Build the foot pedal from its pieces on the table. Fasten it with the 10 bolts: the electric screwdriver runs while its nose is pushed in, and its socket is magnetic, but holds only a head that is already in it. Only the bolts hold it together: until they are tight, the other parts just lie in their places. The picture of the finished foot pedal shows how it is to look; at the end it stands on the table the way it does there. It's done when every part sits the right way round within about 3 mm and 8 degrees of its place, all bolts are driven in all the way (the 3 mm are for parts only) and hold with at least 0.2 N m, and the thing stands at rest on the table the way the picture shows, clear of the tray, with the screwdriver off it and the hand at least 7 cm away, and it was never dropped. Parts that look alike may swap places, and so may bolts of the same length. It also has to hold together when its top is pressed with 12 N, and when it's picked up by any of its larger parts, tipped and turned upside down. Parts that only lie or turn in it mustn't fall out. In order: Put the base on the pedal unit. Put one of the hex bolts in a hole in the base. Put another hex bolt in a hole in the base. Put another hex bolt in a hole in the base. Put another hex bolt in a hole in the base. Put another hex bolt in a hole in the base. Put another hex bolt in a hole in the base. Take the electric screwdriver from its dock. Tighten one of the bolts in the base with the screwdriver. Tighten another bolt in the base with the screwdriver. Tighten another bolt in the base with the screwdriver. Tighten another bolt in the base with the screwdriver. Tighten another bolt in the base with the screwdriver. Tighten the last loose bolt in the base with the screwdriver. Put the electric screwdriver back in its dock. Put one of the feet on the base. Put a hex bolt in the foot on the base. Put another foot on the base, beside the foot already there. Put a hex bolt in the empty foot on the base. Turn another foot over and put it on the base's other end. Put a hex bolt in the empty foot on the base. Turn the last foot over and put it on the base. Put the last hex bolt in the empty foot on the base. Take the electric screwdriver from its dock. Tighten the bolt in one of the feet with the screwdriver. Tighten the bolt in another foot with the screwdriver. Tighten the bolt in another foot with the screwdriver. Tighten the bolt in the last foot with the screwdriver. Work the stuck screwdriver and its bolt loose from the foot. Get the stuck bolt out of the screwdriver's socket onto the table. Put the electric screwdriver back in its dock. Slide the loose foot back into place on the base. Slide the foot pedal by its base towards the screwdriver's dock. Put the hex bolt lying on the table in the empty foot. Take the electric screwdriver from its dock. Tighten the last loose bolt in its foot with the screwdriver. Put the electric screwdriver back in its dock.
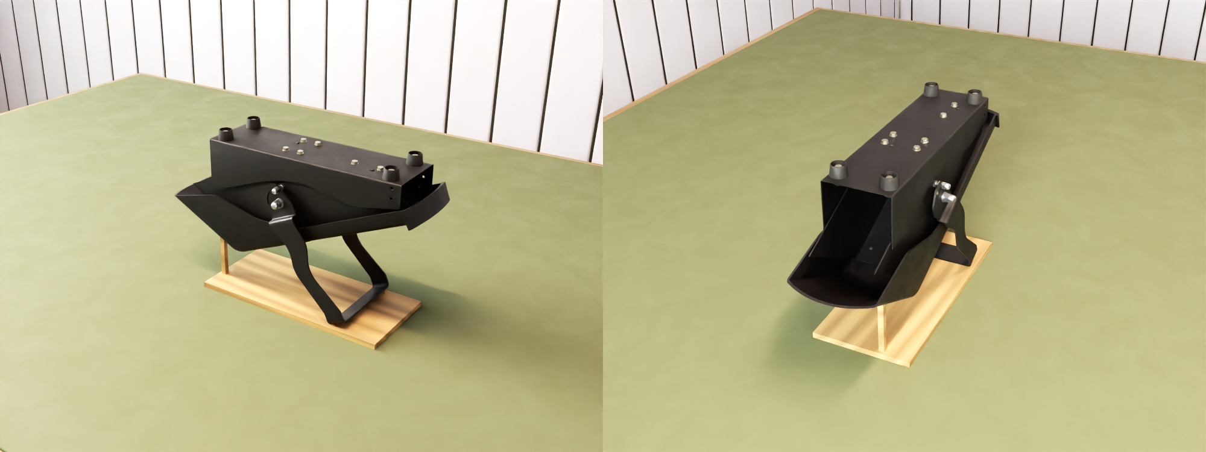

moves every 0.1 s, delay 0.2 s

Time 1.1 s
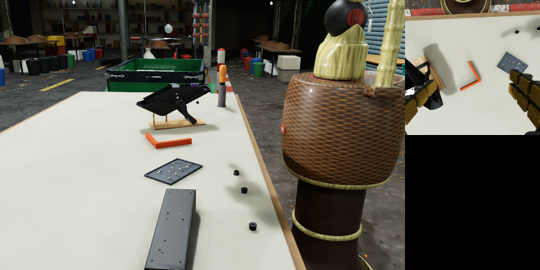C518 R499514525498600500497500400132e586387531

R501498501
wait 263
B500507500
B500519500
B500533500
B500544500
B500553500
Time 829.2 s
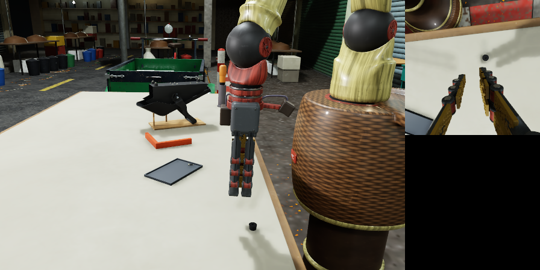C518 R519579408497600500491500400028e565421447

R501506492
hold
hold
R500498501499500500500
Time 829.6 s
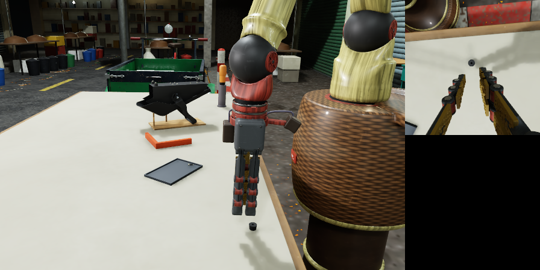C518 R520583401497600500493500400028e563426440

hold
hold
hold
hold
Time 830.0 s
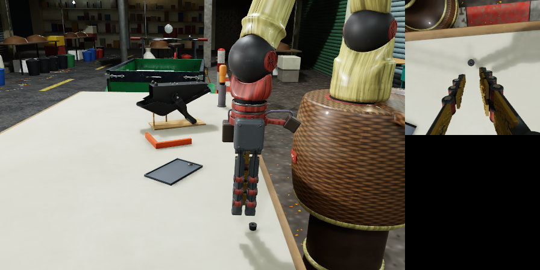C518 R520583401497600499493499400028e563426441

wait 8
R507503501500500500503
R516513501
R521519501
R519517501
R511511500499500500495
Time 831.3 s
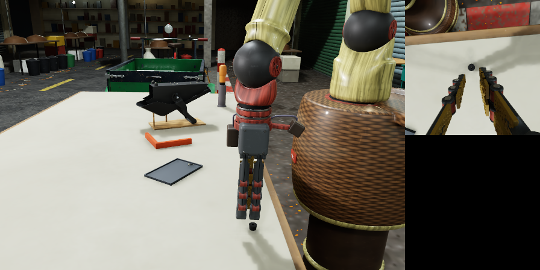C518 R523587401497600500493499400029e563427440

R506508501
R502507501
R501505501500500500505
R501504501
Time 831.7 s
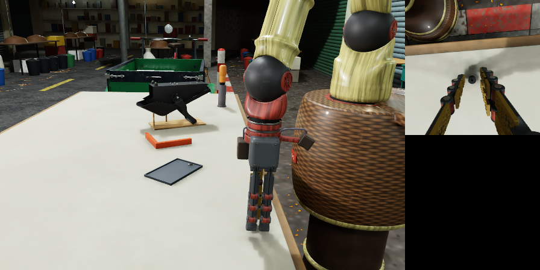C518 R527592401497600499493499400031e563430437

R501502501
R501501501
hold
R501499501500500500482
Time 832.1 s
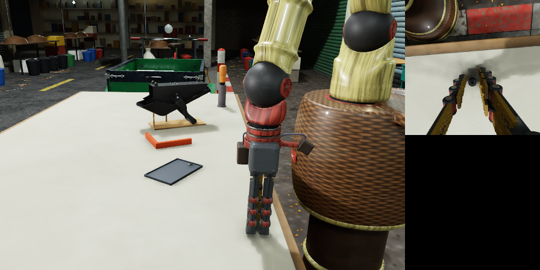C518 R527594401497600499493499400026e562432436

hold
hold
hold
hold
